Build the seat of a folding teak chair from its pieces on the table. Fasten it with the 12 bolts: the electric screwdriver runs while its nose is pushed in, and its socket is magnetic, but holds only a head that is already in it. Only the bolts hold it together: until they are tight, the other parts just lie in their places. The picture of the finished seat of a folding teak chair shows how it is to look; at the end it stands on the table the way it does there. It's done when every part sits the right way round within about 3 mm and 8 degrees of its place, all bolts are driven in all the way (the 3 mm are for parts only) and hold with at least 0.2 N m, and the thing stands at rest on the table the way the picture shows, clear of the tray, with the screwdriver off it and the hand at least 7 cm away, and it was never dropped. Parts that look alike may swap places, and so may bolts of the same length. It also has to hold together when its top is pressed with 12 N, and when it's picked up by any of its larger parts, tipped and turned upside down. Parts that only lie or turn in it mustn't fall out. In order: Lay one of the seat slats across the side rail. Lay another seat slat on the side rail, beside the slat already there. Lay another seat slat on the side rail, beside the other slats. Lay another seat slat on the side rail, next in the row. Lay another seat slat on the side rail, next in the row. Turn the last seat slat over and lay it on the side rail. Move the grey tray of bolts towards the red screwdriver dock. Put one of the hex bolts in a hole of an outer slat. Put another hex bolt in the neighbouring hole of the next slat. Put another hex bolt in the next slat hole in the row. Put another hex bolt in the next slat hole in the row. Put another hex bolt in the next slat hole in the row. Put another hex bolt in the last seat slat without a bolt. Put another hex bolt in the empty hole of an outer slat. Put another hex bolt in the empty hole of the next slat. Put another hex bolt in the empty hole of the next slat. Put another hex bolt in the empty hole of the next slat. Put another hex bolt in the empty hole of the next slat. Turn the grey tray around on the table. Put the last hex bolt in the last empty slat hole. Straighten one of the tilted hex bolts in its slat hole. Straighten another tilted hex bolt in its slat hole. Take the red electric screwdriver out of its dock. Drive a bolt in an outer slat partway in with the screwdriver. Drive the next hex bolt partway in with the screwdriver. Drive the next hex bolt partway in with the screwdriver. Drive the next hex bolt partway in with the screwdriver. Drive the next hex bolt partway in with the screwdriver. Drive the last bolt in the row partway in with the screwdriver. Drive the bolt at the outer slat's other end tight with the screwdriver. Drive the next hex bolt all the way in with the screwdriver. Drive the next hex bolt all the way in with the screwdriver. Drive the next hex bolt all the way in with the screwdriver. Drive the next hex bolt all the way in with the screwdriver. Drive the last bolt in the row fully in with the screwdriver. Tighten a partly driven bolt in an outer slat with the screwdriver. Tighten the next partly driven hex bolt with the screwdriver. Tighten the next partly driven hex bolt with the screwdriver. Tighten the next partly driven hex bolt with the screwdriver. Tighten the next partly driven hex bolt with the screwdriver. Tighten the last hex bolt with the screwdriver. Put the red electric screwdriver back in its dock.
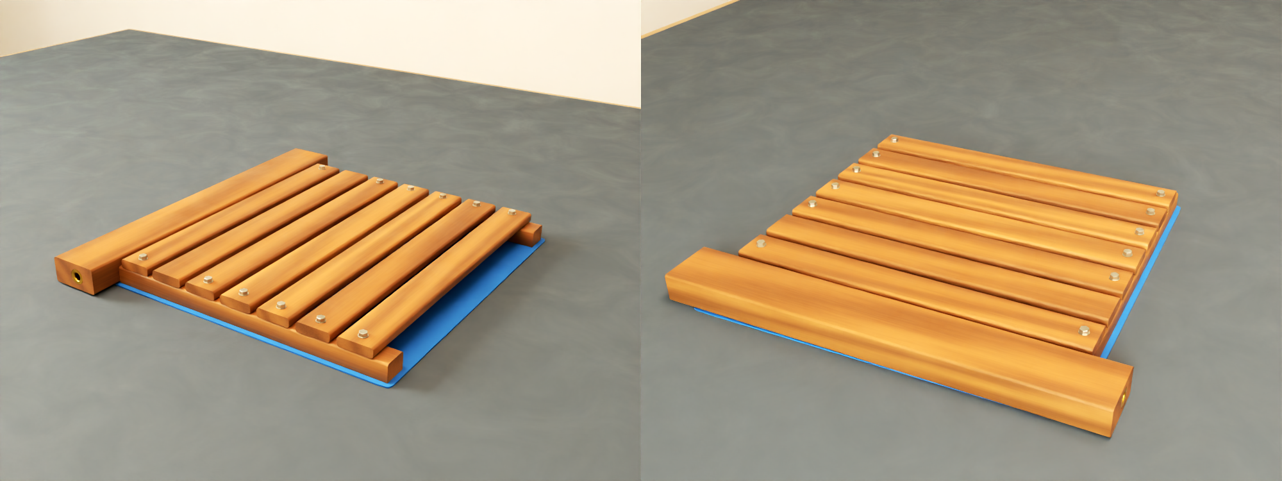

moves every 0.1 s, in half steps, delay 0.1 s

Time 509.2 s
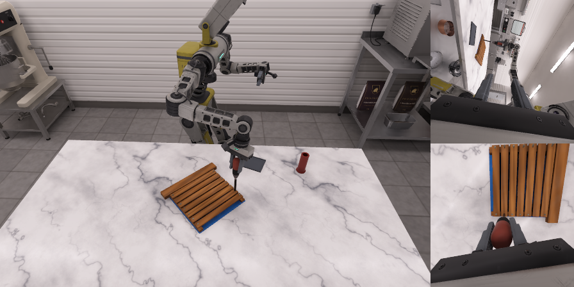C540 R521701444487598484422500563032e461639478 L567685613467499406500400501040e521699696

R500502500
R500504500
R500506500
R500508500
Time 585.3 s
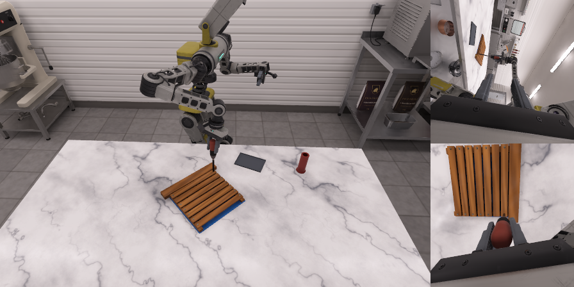C540 R496702476487598484422500563032e436623490 L567685613467499406500400501040e521699696

R500506500
hold
hold
hold
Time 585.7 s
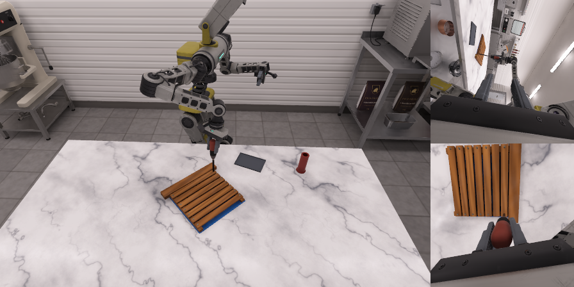C540 R496702476487598484422500563032e436623490 L567685613467499406500400501040e521699696

R500506500
hold
hold
R500506500
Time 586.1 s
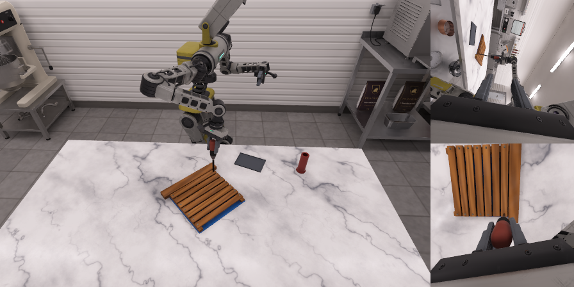C540 R496702476487598484422500563032e436623490 L567685613467499406500400501040e521699696

hold
hold
R500506500
hold
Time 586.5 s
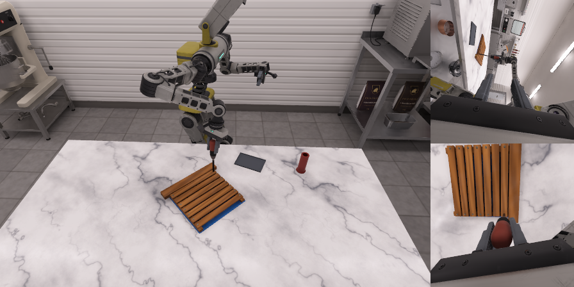C540 R496703476487598484422500563032e436623490 L567685613467499406500400501040e521699696

hold
R500506500
hold
R500506500
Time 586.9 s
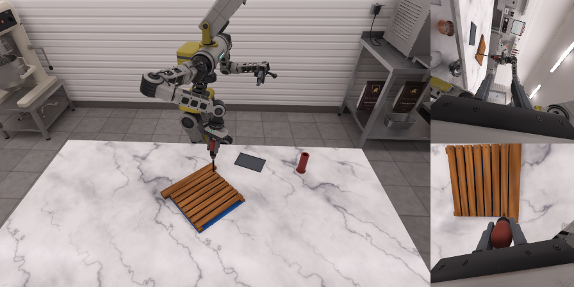C540 R496703476487598484422500563032e436623490 L567685613467499406500400501040e521699696

hold
hold
R500506500
hold
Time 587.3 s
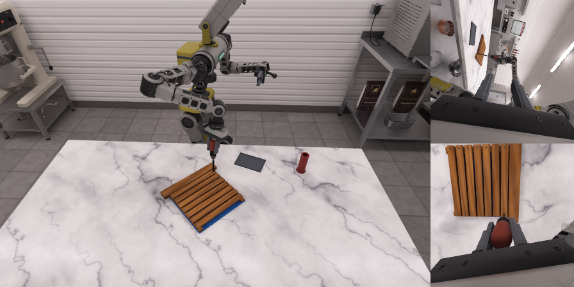C540 R496703476487598484422500563032e436623490 L567685613467499406500400501040e521699696

R500506500
R500508500
R500506500
hold
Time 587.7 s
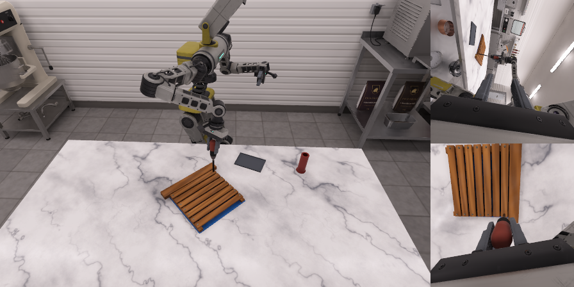C540 R496703476487598484422500563032e436623490 L567685613467499406500400501040e521699696

hold
hold
R500506500
hold
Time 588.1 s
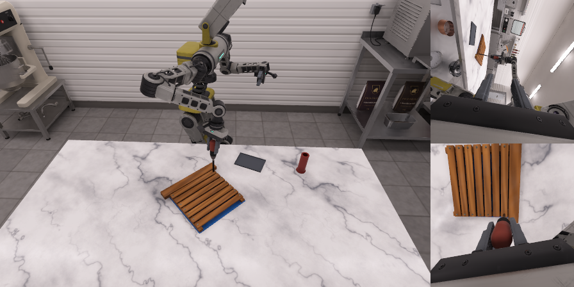C540 R496703476487598484422500563032e436623490 L567685613467499406500400501040e521699696

R500508500
hold
hold
hold
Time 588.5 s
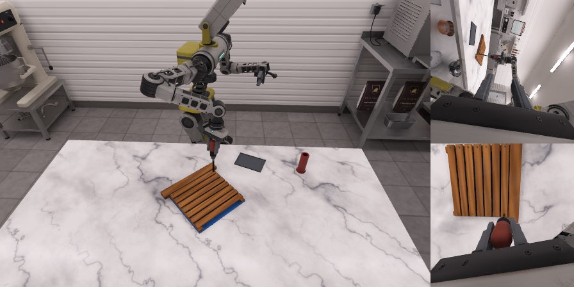C540 R496703476487598484422500563032e436623490 L567685613467499406500400501040e521699696

hold
R500508500
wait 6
R500504500
R500492500
R501480498
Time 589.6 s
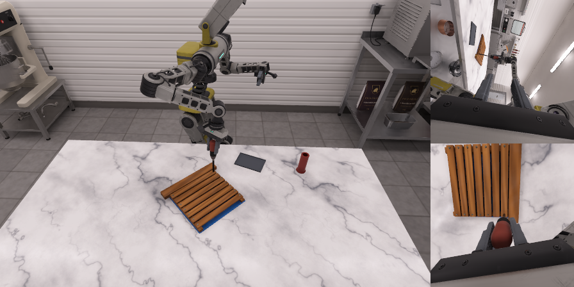C540 R496703476487598484422500563032e436623490 L567685613467499406500400501040e521699696

R508472490
R517466479
R531480461
R540492450
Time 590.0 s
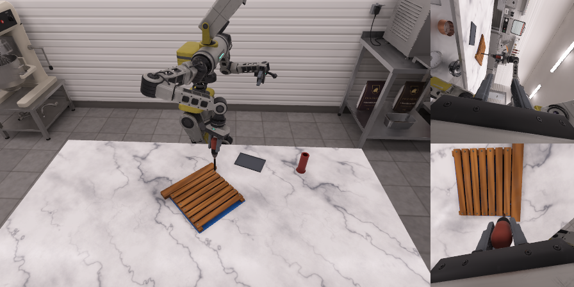C540 R498697472487598484422500563032e436623490 L567685613467499406500400501040e521699696

R538500455
R526502468
R516506483
R508508492
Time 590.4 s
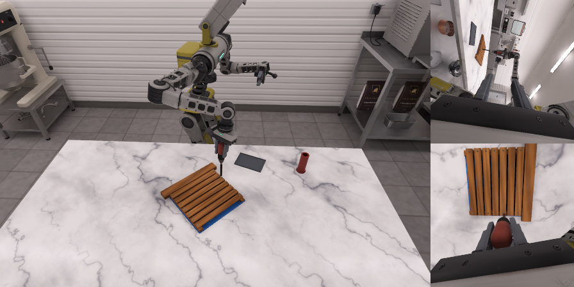C540 R506698463487598484422500563032e443628485 L567685613467499406500400501040e521699697

R503506499
hold
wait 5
R498500499
R498506499
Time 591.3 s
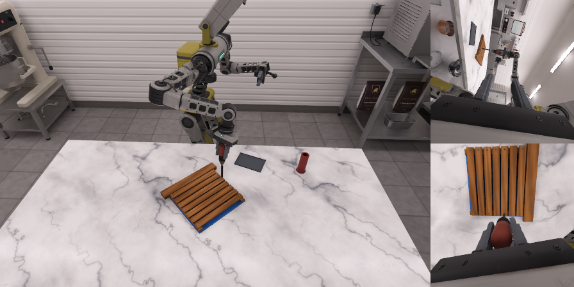C540 R506699463487598484422500563032e444629484 L567685613467499406500400501040e521699697

R498510499
R498508499
R498504499
R499502502
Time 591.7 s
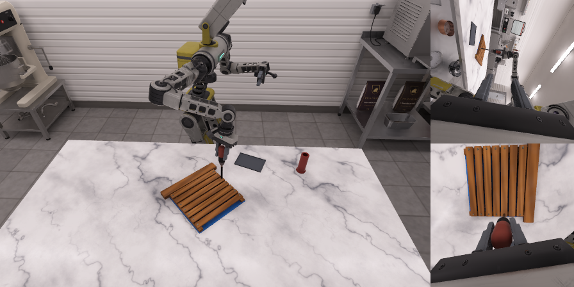C540 R506701463487598484422500563032e444629484 L567685613467499406500400501040e521699696

hold
R500500500
R500500500
hold
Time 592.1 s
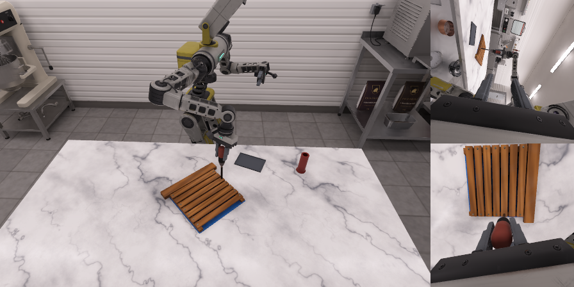C540 R506701463487598484422500563032e444629484 L567685613467499406500400501040e521699696

hold
hold
hold
R500502500
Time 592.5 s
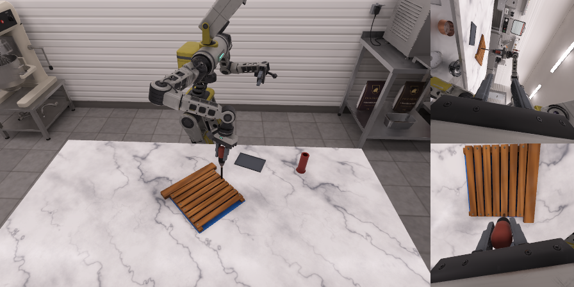C540 R506702463487598484422500563032e444629484 L567685613467499406500400501040e521699696

R500504500
R500506500
R500508500
hold
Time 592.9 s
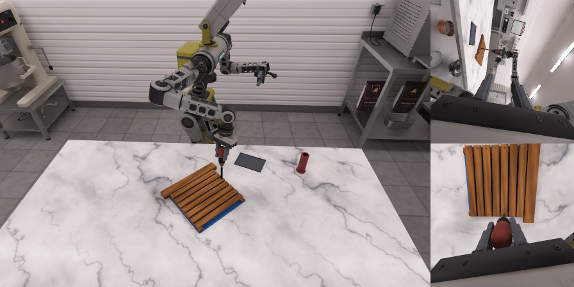C540 R506702463487598484422500563032e445629484 L567685613467499406500400501040e521699696

hold
hold
R500506500
hold
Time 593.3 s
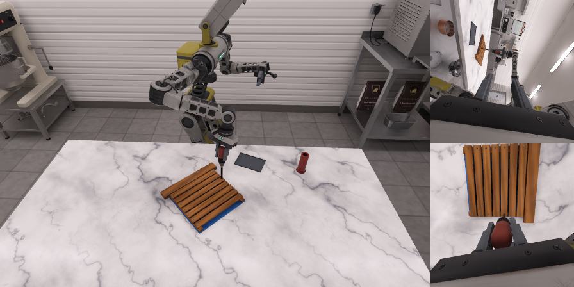C540 R506702463487598484422500563032e445629484 L567685613467499406500400501040e521699696

R500508500
hold
hold
hold
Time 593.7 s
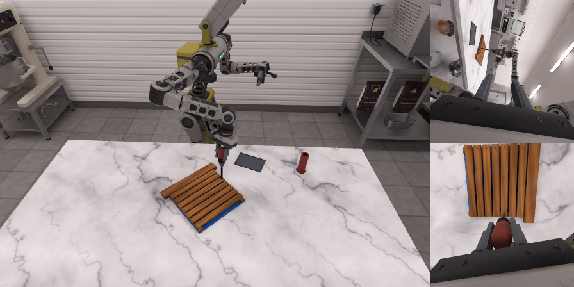C540 R506702463487598484422500563032e445629484 L567685613467499406500400501040e521699696

hold
hold
hold
hold
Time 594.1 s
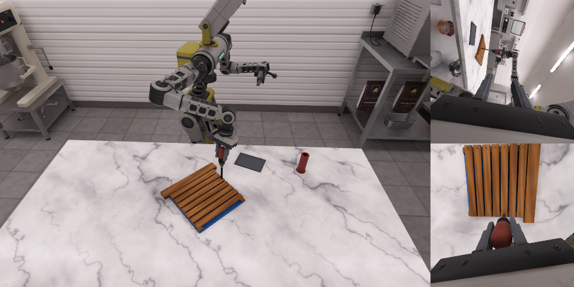C540 R506702463487598484422500563032e445629484 L567685613467499406500400501040e521699696

hold
R500508500
hold
hold
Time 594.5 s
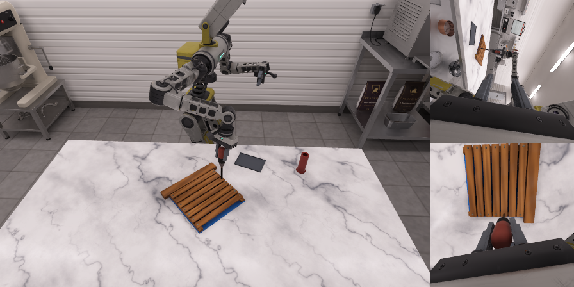C540 R506702463487598484422500563032e445629484 L567685613467499406500400501040e521699696

hold
hold
hold
hold
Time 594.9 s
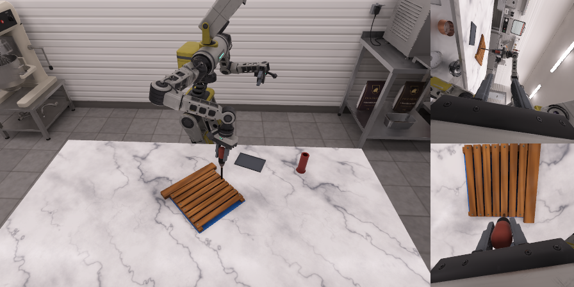C540 R506703463487598484422500563032e445629484 L567685613467499406500400501040e521699696

hold
R500508500
hold
hold
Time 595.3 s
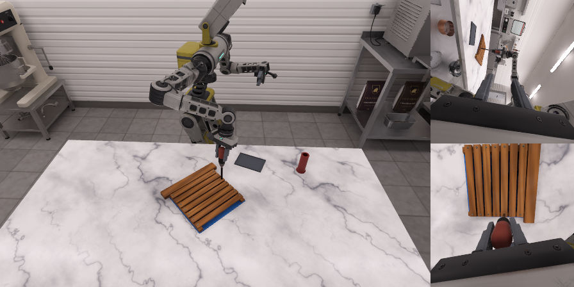C540 R506703463487598484422500563032e445629484 L567685613467499406500400501040e521699696

hold
hold
hold
R500508500
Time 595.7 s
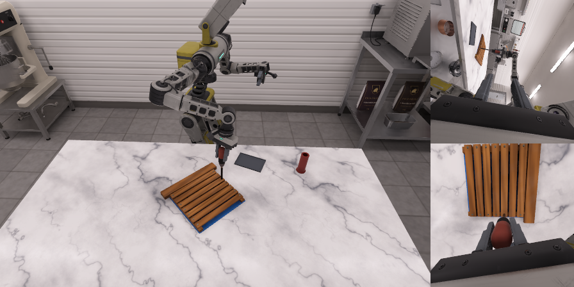C540 R506703463487598484422500563032e445629484 L567685613467499406500400501040e521699696

hold
hold
hold
hold
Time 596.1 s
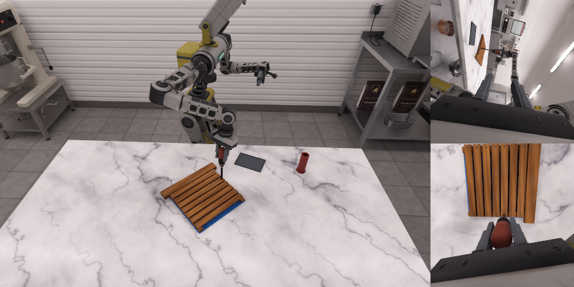C540 R506703463487598484422500563032e445629484 L567685613467499406500400501040e521699696

hold
hold
R498508499
hold
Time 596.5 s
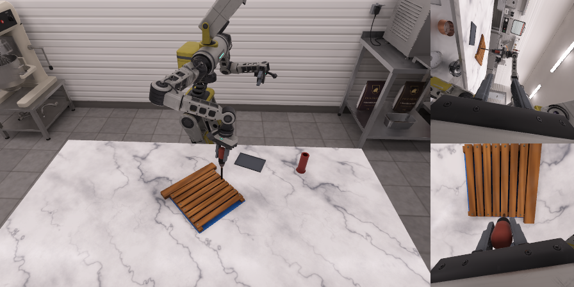C540 R506703463487598484422500562032e445629484 L567685613467499406500400501040e521699696

hold
R500508500
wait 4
R500510500
hold
R500508500
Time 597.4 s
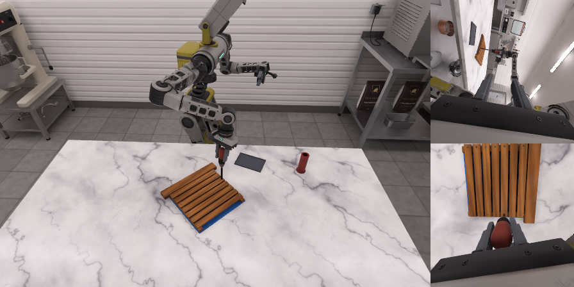C540 R506703463487598484422500563032e445629484 L567685613467499406500400501040e521699696

hold
hold
hold
hold
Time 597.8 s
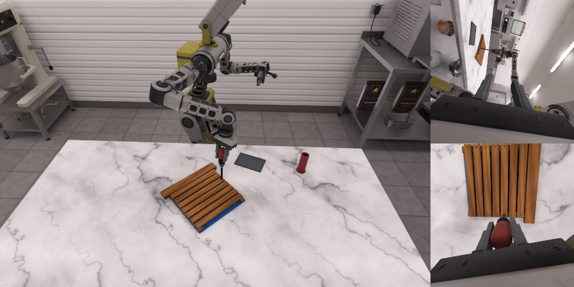C540 R506703463487598484422500563032e445629484 L567685613467499406500400501040e521699696

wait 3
R500510500
hold
R500506500
R498494499
R499482497
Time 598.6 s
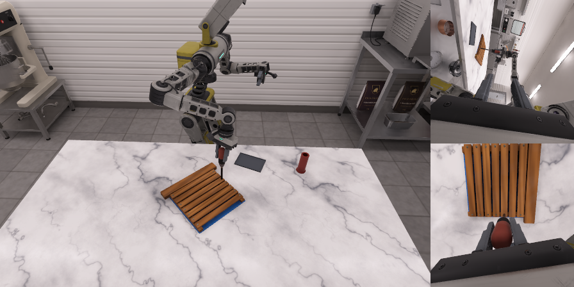C540 R506703463487598484422500563032e445629484 L567685613467499406500400501040e521699696

R506474490
R515468480
R523484477
R523500475
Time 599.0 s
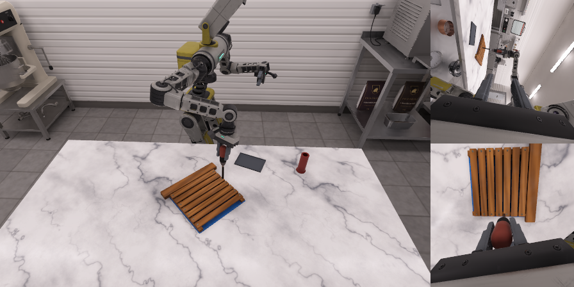C540 R508698460487598484422500563032e445629484 L567685613467499406500400501040e521699696

R516508483
R508510492
hold
hold
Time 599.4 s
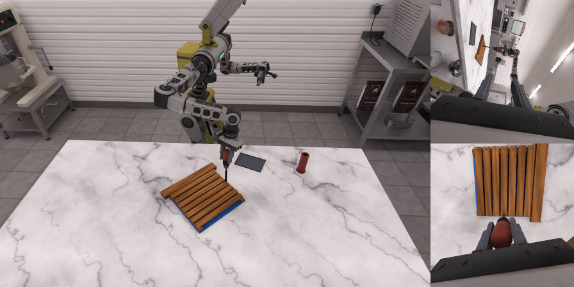C540 R511700456487598484422500563032e449632482 L567685613467499406500400501040e522699697

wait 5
R500500500
R500504500
R501508498
R501506498
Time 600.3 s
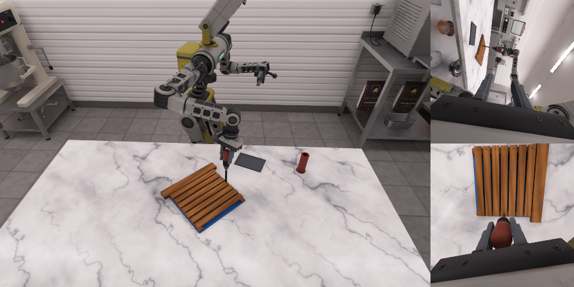C540 R511701456487598484422500563032e449632482 L567685613467499406500400501040e521699697

R500502500
hold
hold
hold
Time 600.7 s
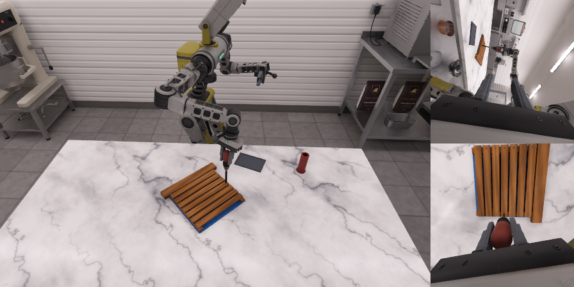C540 R511701456487598484422500563032e449632481 L567685613467499406500400501040e521699696

hold
hold
hold
R500502500
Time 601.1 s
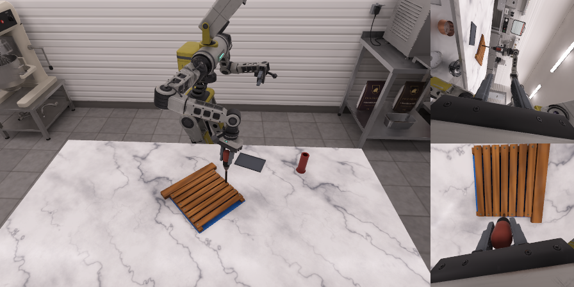C540 R511701456487598484422500563032e449632482 L567685613467499406500400501040e521699696

R500506500
hold
R500506500
R500508500
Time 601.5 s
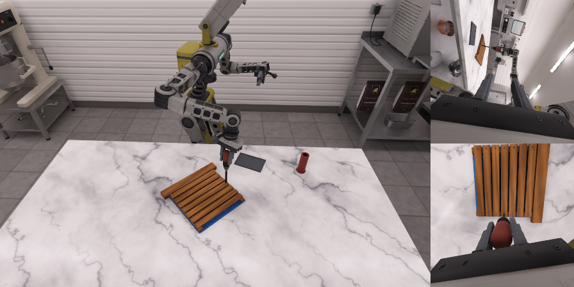C540 R511702456487598484422500563032e449632481 L567685613467499406500400501040e521699696

hold
hold
hold
R500508500
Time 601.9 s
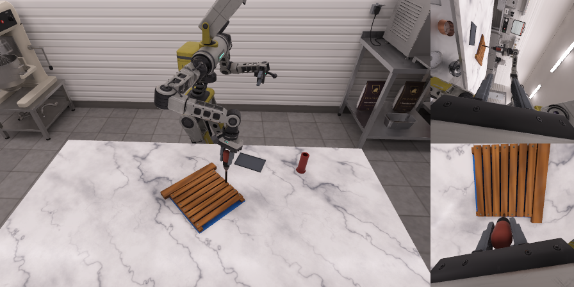C540 R511702456487598484422500563032e450632481 L567685613467499406500400501040e521699696

hold
hold
R500506500
R500508500
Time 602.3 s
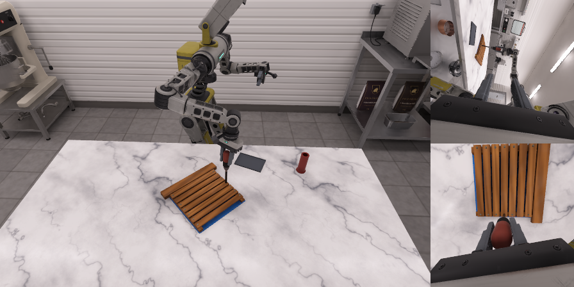C540 R511702456487598484422500563032e450632481 L567685613467499406500400501040e521699696

hold
hold
hold
R500508500
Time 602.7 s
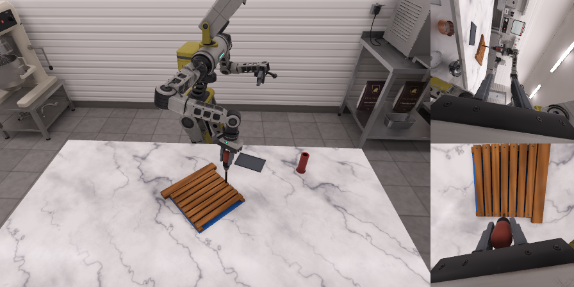C540 R511703456487598484422500563032e450632481 L567685613467499406500400501040e521699696

hold
hold
hold
hold
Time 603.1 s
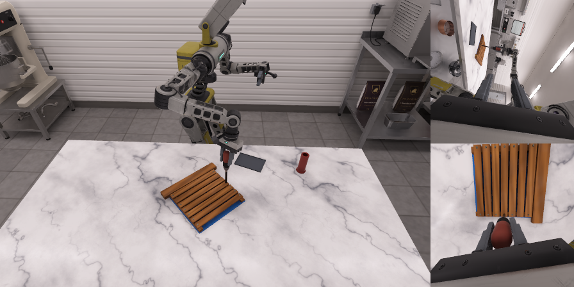C540 R511703456487598484422500563032e450632481 L567685613467499406500400501040e521699696

R500508500
hold
hold
hold
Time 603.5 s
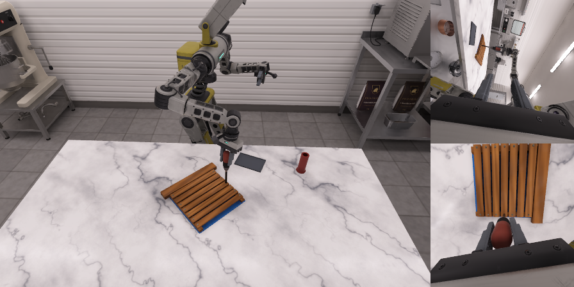C540 R511703456487598484422500563032e450632481 L567685613467499406500400501040e521699696

R500508500
hold
hold
R500508500
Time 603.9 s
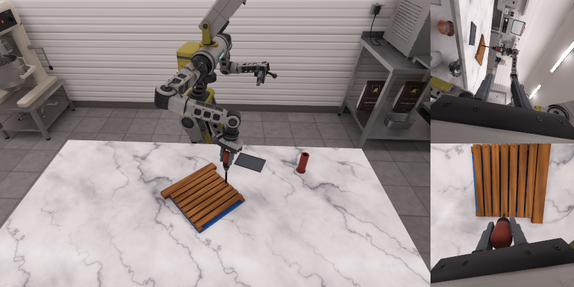C540 R511703456487598484422500563032e450633481 L567685613467499406500400501040e521699696

hold
hold
hold
hold
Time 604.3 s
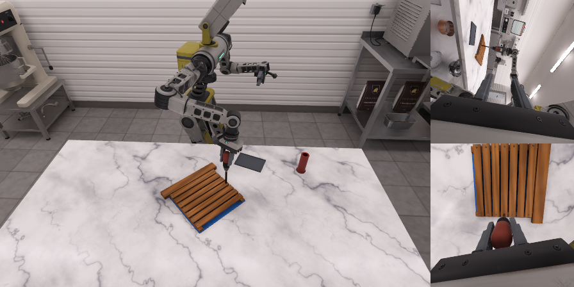C540 R511703456487598484422500563032e450633481 L567685613467499406500400501040e521699696

hold
hold
hold
R500508500
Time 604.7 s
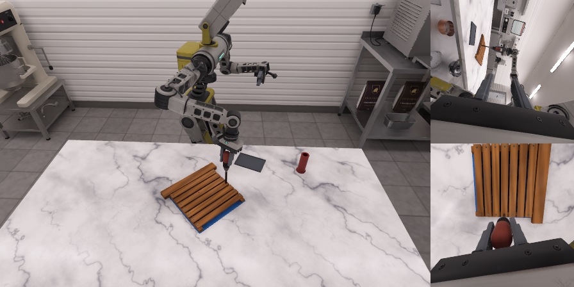C540 R511703456487598484422500563032e450633481 L567685613467499406500400501040e521699696

hold
hold
hold
hold
R500508500
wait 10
R500498500
R500486500
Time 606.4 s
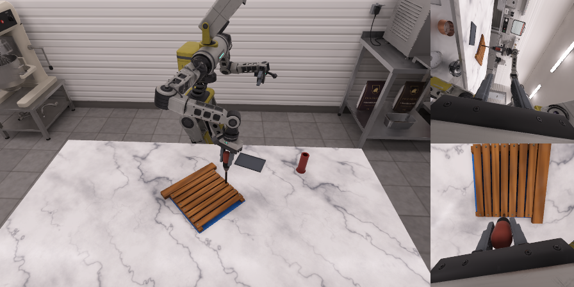C540 R511703456487598484422500563032e450633481 L567685613467499406500400501040e521699696

R506476492
R514466482
R520478478
R524494473
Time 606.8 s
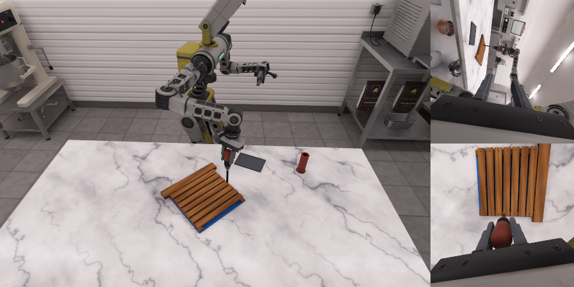C540 R513698454487598484422500563032e450633481 L567685613467499406500400501040e521699696

R517504479
R509510489
R503508497
R501502498
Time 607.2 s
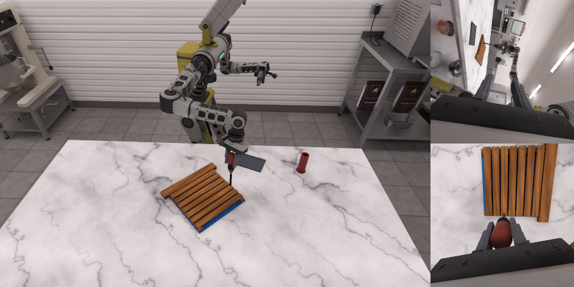C540 R516700450487598484422500563032e455636479 L567685613467499406500400501040e522699697

hold
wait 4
R499500502
R499502502
R499506502
